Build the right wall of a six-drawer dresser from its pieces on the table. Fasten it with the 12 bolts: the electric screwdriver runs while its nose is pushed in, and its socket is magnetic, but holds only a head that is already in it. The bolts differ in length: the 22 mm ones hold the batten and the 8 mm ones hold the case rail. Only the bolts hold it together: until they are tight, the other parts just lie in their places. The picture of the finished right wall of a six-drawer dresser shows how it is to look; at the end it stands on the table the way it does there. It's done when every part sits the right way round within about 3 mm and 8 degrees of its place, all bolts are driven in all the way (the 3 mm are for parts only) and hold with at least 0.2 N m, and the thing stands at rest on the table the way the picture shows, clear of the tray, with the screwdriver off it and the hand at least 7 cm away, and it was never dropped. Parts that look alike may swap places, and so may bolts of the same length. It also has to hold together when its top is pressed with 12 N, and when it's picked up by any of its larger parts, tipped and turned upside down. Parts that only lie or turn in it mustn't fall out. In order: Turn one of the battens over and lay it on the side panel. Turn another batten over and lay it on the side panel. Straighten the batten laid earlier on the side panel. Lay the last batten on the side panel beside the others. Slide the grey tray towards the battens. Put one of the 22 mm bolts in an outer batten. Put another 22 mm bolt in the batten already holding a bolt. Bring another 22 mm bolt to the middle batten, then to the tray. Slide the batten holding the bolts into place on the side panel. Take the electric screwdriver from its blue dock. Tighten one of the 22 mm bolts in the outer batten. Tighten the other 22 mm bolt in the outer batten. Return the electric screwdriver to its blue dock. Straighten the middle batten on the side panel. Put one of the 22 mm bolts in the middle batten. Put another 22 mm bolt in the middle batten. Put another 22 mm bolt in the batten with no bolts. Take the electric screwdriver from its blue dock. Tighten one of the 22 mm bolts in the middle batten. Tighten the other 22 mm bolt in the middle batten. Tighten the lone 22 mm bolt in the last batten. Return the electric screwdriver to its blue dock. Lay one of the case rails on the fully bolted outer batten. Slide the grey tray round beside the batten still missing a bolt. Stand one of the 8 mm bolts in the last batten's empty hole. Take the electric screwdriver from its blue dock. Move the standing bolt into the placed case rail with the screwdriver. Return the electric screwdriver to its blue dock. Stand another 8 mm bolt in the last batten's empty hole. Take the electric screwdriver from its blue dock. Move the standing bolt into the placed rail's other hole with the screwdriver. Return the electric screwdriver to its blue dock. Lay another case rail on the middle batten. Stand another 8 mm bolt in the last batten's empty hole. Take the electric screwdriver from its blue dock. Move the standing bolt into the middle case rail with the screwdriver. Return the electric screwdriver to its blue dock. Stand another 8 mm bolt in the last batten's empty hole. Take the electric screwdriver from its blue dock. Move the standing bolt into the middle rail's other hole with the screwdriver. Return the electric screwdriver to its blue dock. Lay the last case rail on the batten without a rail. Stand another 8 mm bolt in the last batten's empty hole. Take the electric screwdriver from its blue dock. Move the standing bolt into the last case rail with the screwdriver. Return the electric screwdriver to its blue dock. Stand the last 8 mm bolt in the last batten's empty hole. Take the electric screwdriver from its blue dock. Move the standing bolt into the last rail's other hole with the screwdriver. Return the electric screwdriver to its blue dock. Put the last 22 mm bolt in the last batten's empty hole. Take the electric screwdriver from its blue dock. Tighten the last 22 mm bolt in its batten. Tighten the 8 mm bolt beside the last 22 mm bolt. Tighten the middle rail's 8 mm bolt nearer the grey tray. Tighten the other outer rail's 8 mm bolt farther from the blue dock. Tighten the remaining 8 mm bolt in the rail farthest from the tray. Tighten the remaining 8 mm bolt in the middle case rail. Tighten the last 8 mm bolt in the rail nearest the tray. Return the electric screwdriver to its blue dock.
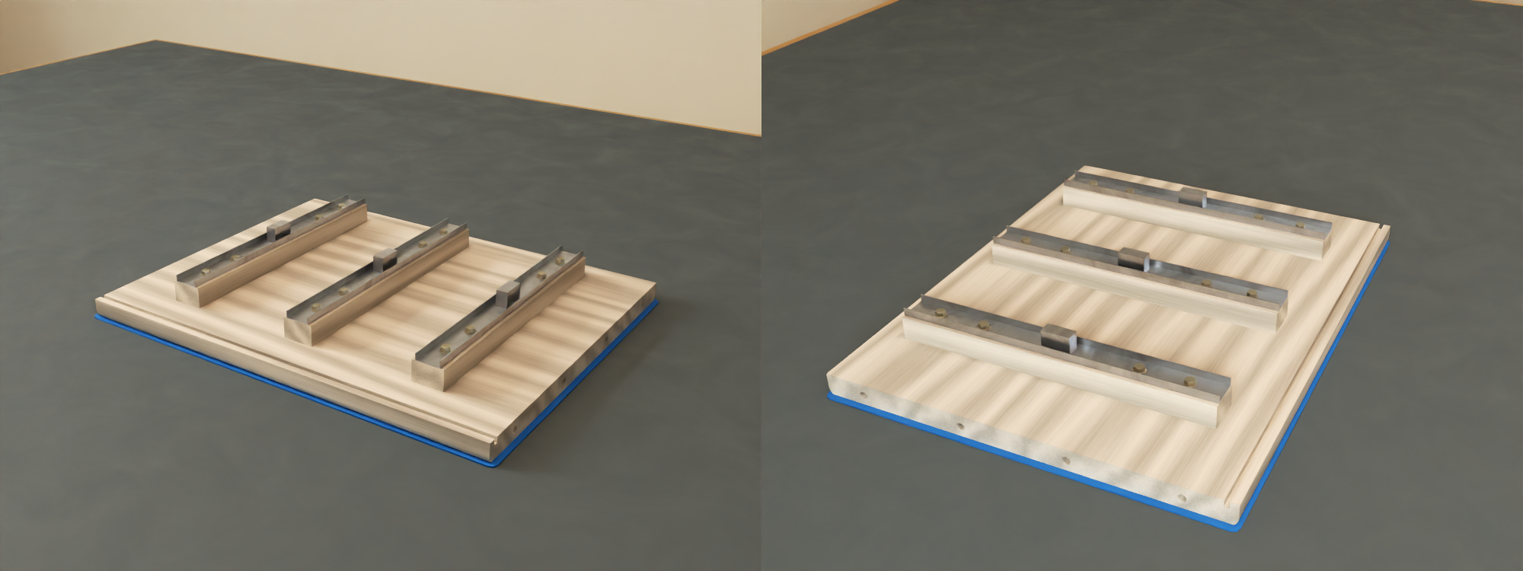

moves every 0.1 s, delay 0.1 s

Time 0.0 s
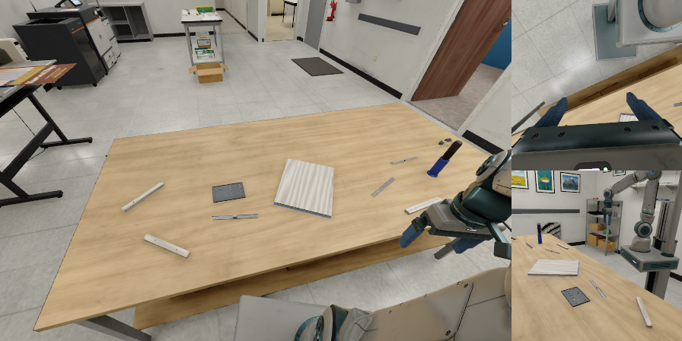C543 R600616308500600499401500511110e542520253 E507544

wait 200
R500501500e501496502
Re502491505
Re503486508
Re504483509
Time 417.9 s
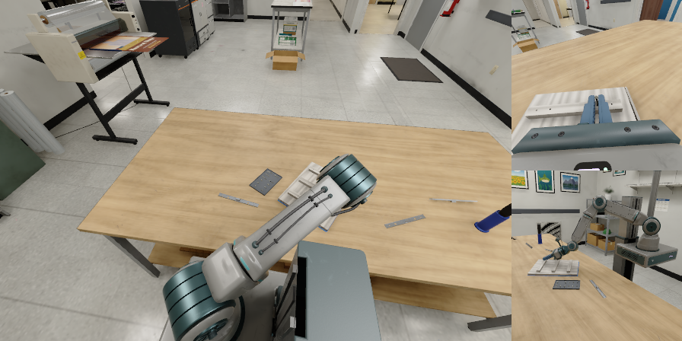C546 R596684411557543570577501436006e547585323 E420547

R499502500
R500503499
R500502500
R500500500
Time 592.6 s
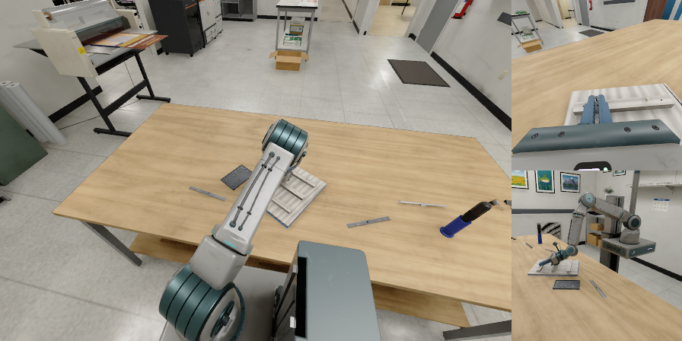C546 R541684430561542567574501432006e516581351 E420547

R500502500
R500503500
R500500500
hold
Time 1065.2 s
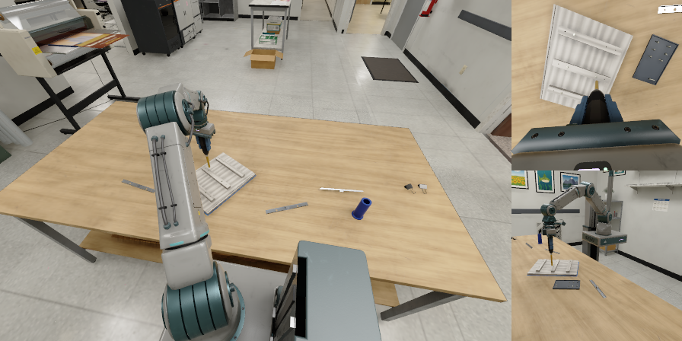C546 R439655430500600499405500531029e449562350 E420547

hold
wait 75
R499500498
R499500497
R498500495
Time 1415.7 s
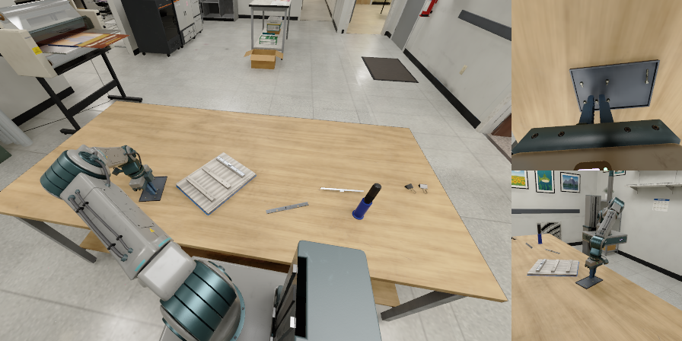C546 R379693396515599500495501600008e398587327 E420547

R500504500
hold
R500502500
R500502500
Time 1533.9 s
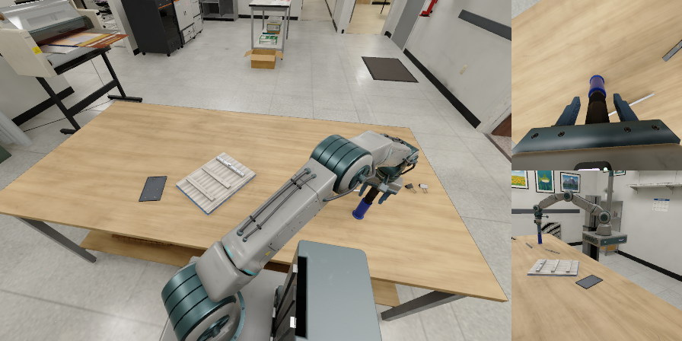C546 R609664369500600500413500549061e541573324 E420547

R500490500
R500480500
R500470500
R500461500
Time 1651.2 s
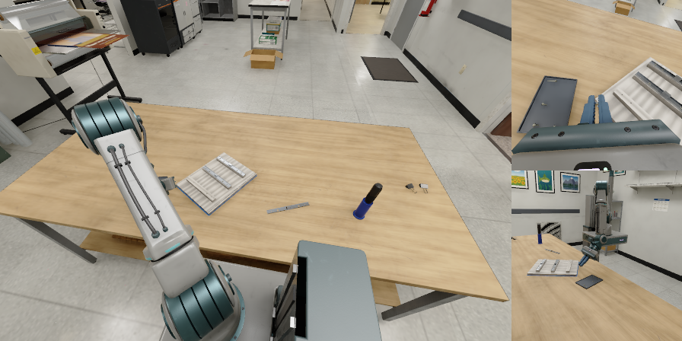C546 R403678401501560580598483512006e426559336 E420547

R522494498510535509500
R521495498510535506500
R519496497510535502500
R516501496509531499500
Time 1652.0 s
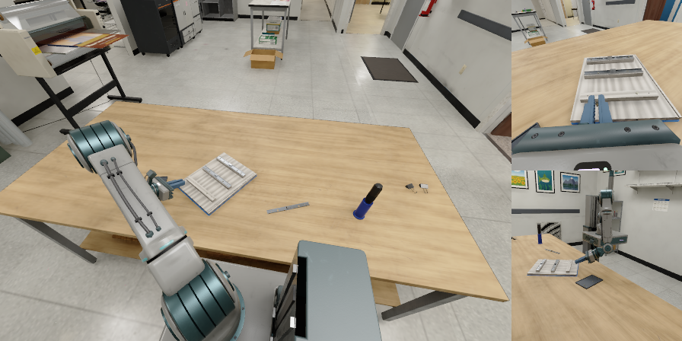C546 R416679399560542569576500435006e413575337 E420547

R501510500
R500506500
hold
hold
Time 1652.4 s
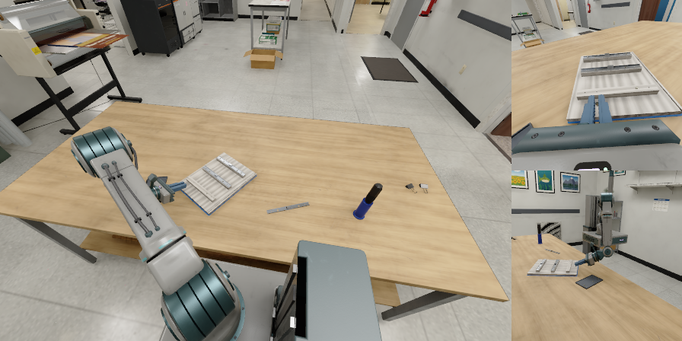C546 R417682399560541569575500434006e412578338 E420547

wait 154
R501500501
R502500502
R504499504
R504499505
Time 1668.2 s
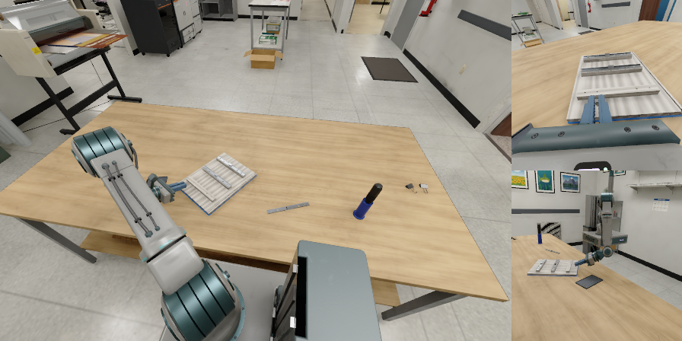C546 R417682400560541569575500434006e412578338 E420547

R504499505
R504500504
R504500504
R504500504
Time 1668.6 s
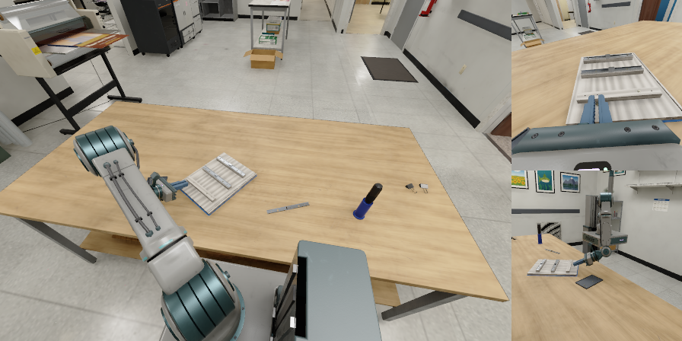C546 R419682402560541569575500434006e413578339 E420547

R504500504
R504500504
R504500504
R504500505
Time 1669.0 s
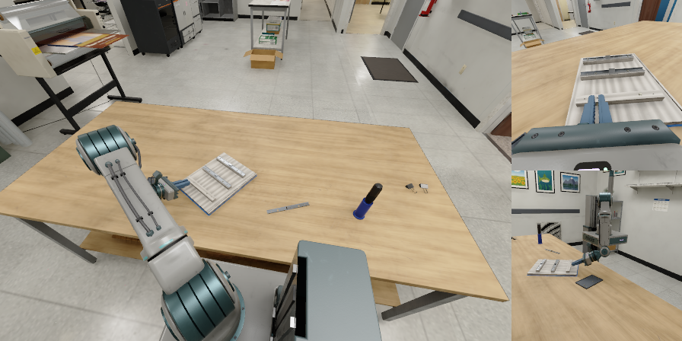C546 R420682404560541569575500434006e414578340 E420547

R504500505
R504500504
R504500504
R504500504e505500504
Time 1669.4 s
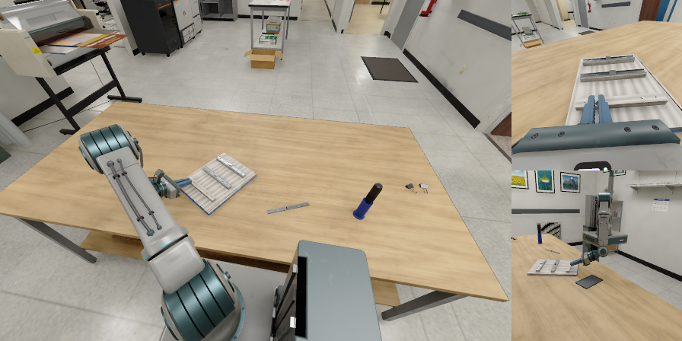C546 R422682405560541569575500434006e415578340 E420547

R504500504
R504500504
R504500504
R504500504
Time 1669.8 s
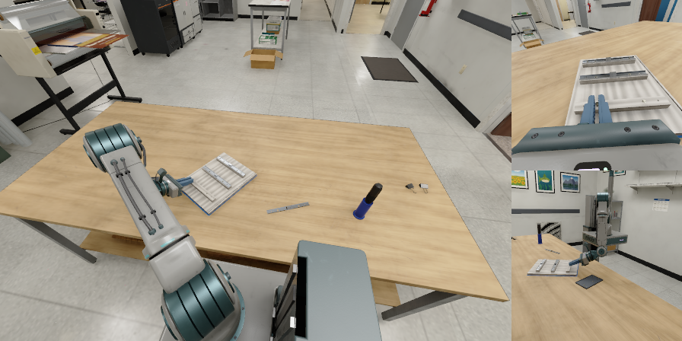C546 R423682407560541569575500434006e416578342 E420547

R504500504
R502501503
R501502501
R500503500
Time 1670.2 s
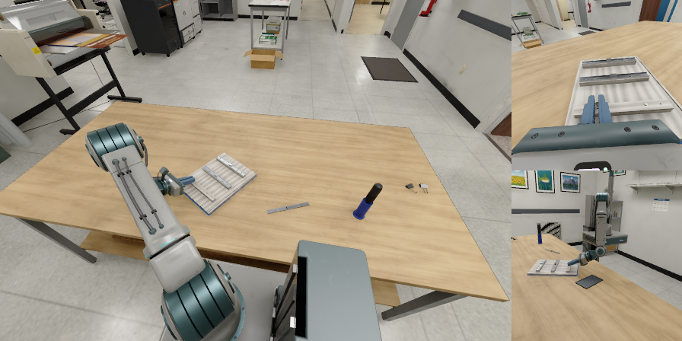C546 R424682409560541569575500434006e417578342 E420547

R500503500
R500503500
R500503500
hold
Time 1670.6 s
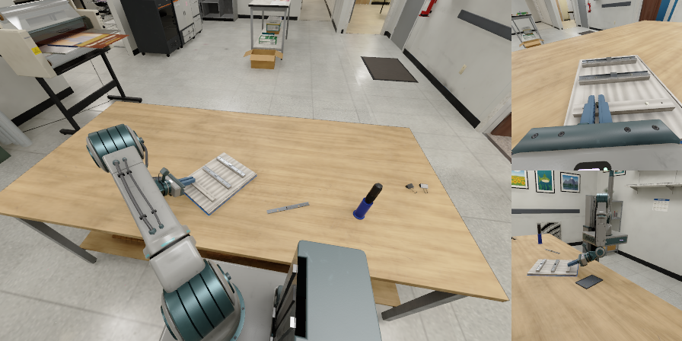C546 R425684408560541569575500434006e416579343 E420547

R499501500
R499501500
R500502500
R500502500
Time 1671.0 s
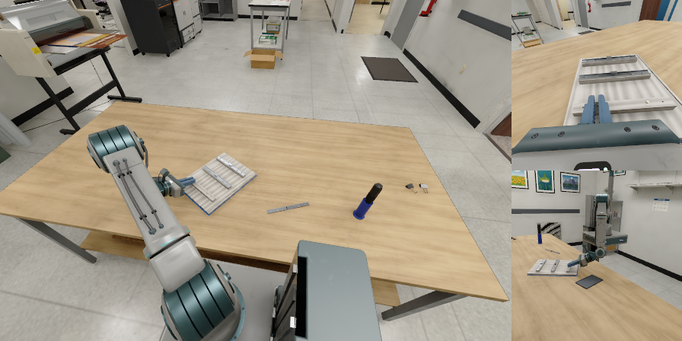C546 R424684409560541569575500434006e416580343 E420547

R500502500
R500502500
R500502500
R500502500
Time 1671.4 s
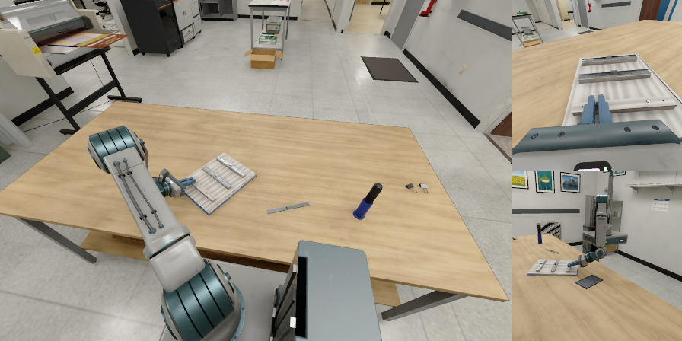C546 R424685409560541569575500434006e416581343 E420547

hold
hold
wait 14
R500500500500500500514
R500500500500500500508
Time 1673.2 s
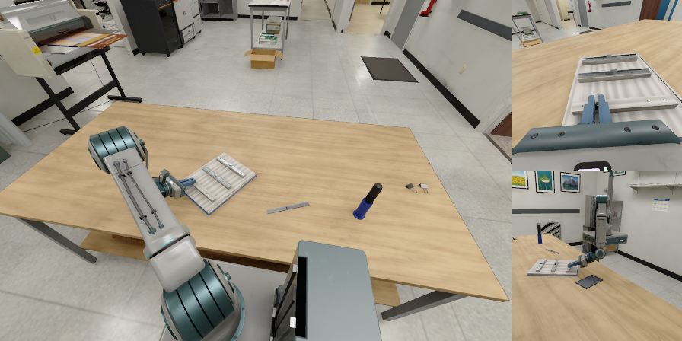C546 R424685409560541569575500434006e416581343 E420547

hold
hold
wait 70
R499500499
R498498498
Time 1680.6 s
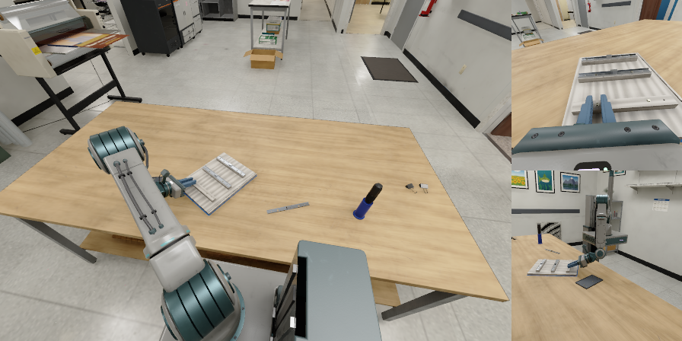C546 R424685409560541569575500434014e416581343 E420547

R498495497
R498489497
R498484496499499501500
R498481497498497503500
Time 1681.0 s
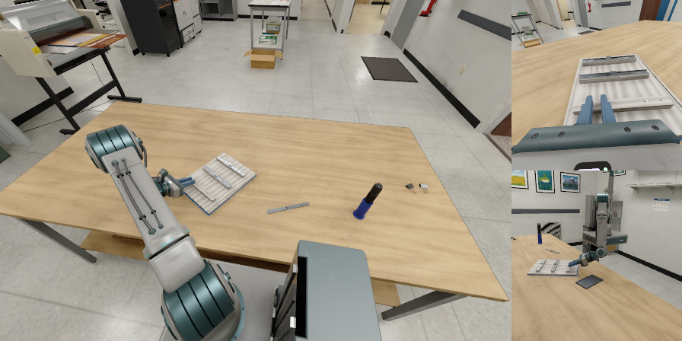C546 R424683407560541569575500434014e416579342 E420547

R502482498495493507500
R510485499491487512500
R519487497487482515500
R529490494483479516500
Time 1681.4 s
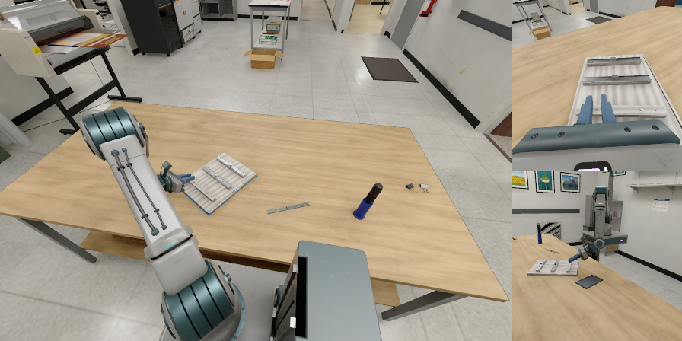C546 R427675406541557571585505448014e428561339 E420547

R536491492481478514540
R543491490480480511540e571460492
R548490489481483508534e572468490
R551488489482485506500
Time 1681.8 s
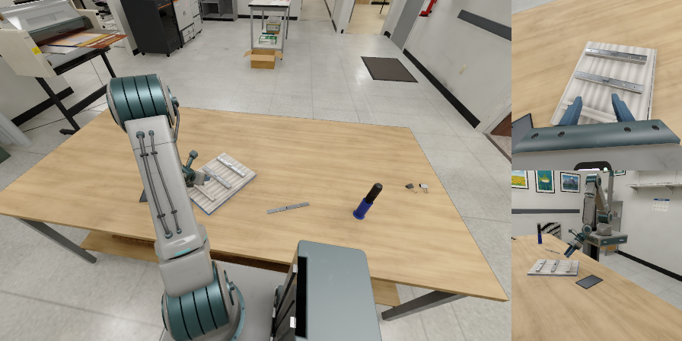C546 R443671402512579561595508471062e454544336 E420547

R552488489484487503500
R552487489485490502500
R552488490486491501500
R552487490487492500500
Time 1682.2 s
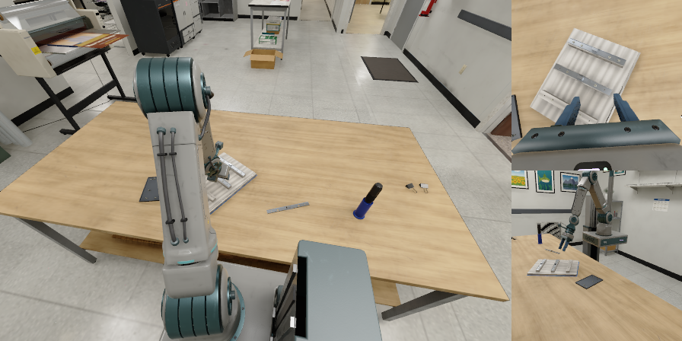C546 R462666398501589545598507483062e465538330 E420547

R553488489488493499500
R553489489489494499500e508497497
R555490488490495499500
R556490488491496499500
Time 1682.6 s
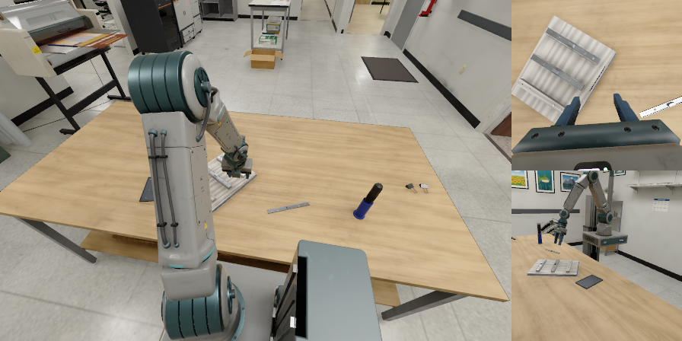C546 R486661394498596529600504493062e469535326 E420547

R553489488491496499500
R553488488492496499500
R554487488492496499500
R554487489493497499500
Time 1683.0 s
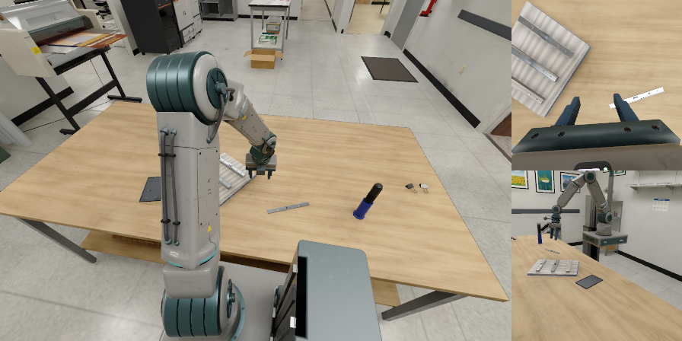C546 R508656389497598518600503499062e475536327 E420547

R554487491494497499500e524504504
R554487491494498499500
R554487491495498499500
R553487490495498499500
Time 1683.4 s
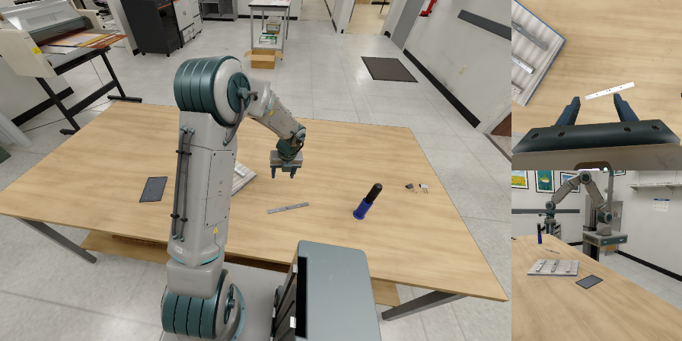C546 R530651385498600509600502502062e484538329 E420547

R553487490496498499500e525509503
R553487489496498500500
R552488489497499500500
R552488489497499499500
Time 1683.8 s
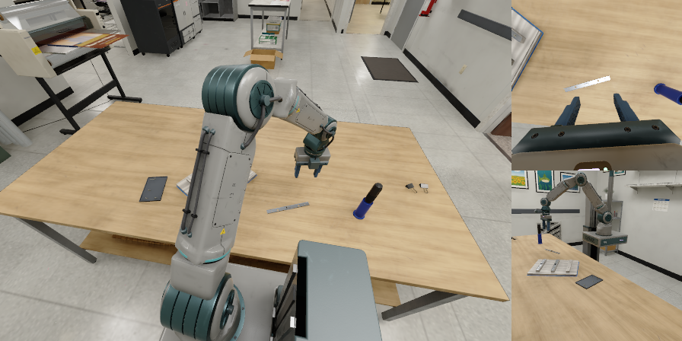C546 R551645381498600504600502504062e494542330 E420547

R552487488498499499500
R553487488498499499500
R553488489
R551490490499499500500
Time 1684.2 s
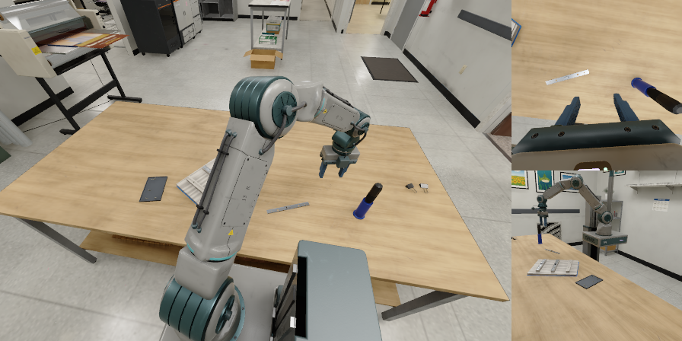C546 R570641377499600501600501506062e502545332 E420547

R549492489499499500500e533517499
R546496489
R544499490
R541501491
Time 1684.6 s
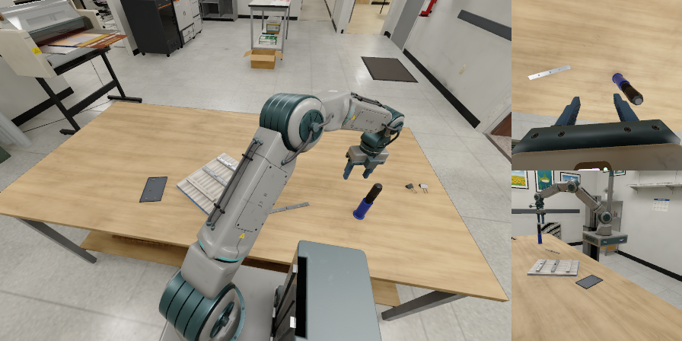C546 R592639373499600500600501507062e518556332 E420547

R539500492
R536500492
R531500493
R522500495
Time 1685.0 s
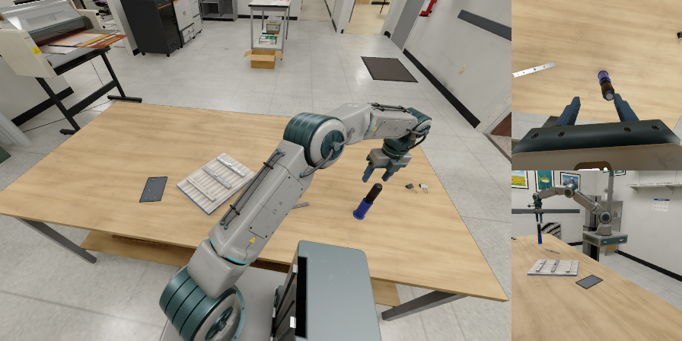C546 R606639369499600500600501506062e529565331 E420547

R514500497
R506500499
hold
hold
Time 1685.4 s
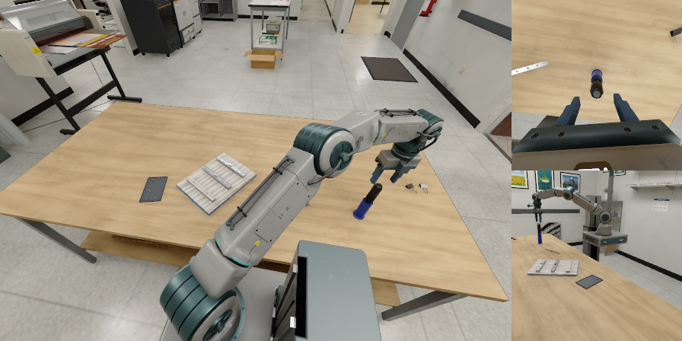C546 R610639369499600500600501506062e533568330 E420547

hold
R500499500
hold
hold
R500500500
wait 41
R500503500500497500500
R500506501500494500500
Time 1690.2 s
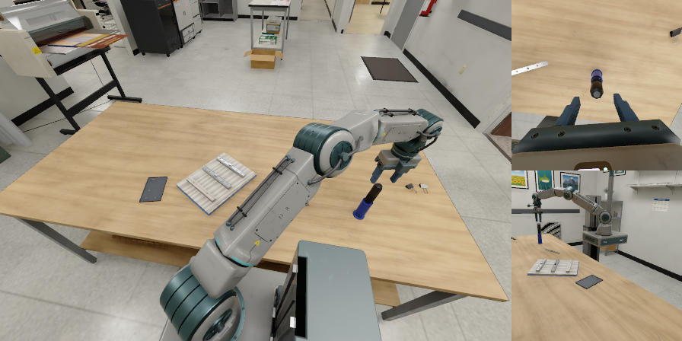C546 R610639369499600500600501508062e533568330 E420547

R500513502500491500500
R500518502500490500500
R500525500500491500500
R501529499500493500500
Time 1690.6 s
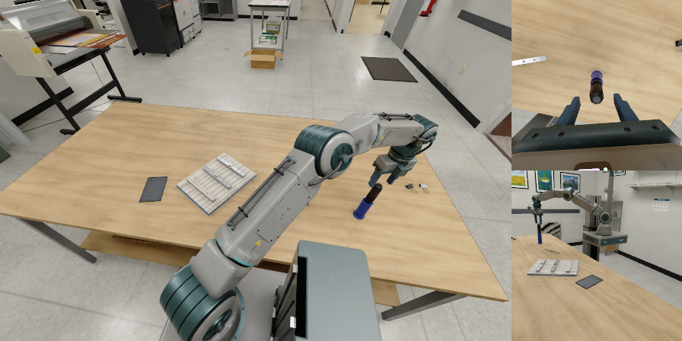C546 R610646369499600500598501520062e534570331 E420547

R500532499
R500531499
R500529500
R500524500
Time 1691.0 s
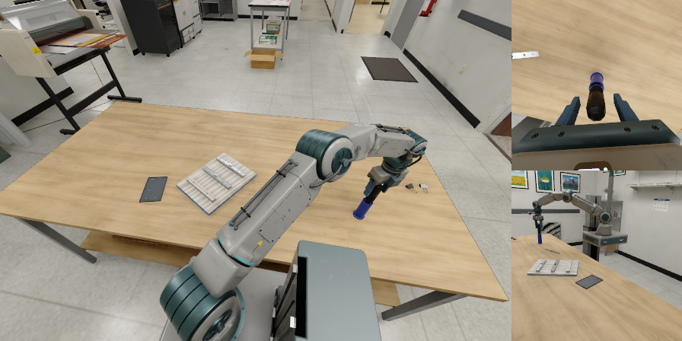C546 R611658369499600500597501523062e535575332 E420547

R499519500
R499513500
R499506500
hold
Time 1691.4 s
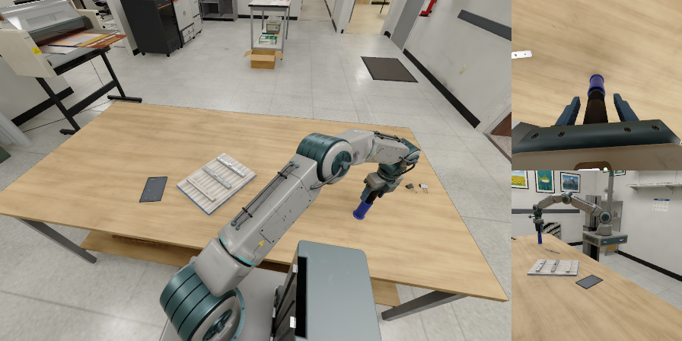C546 R610664369499600500597501523062e536577333 E420547

hold
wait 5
R500500500500500500460
R500500500500500500460
R500500500500500500460
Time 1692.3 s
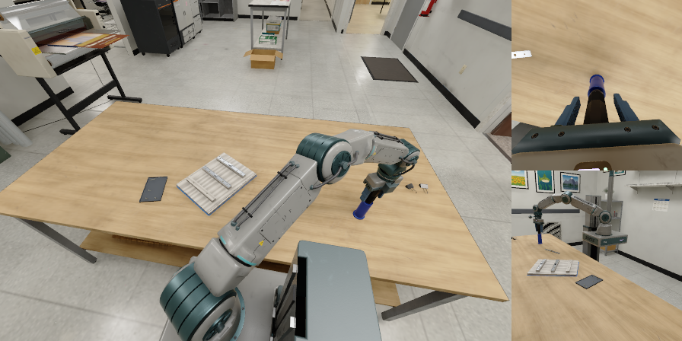C546 R610664369499600500597501523039e536577333 E420547

R500500500500500500490
R500500500500500500490
R500500500500500500490
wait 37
R500499500
R500496500
R500490500
R500481500
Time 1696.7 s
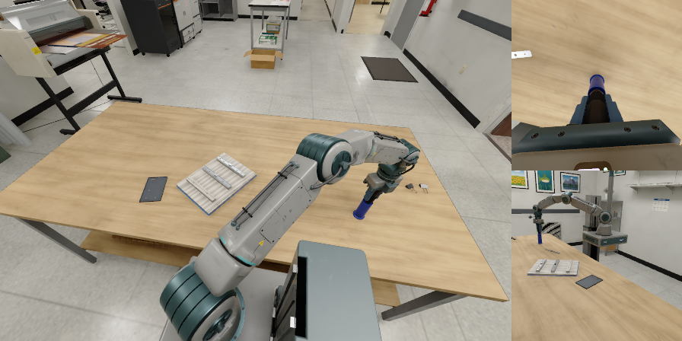C546 R610664369499600500597501523029e535576333 E420547

R500474500
R500470500
R500467500
R499464500
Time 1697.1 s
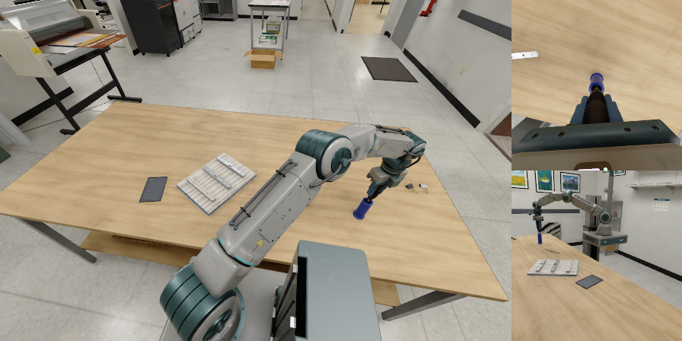C546 R610655369499600500597501523029e534573332 E420547

R499460500
R499458500
R498457500
R495461501
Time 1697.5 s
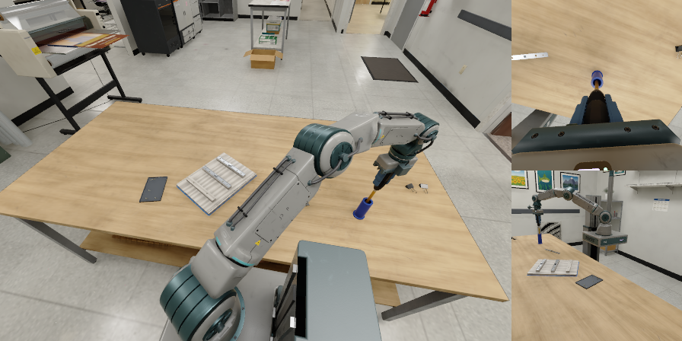C546 R610640369499600500597501523029e533568330 E420547

R487467503500499500500
R476478505500498500500e481476497
R465488507500497500500
R456497509500494500500
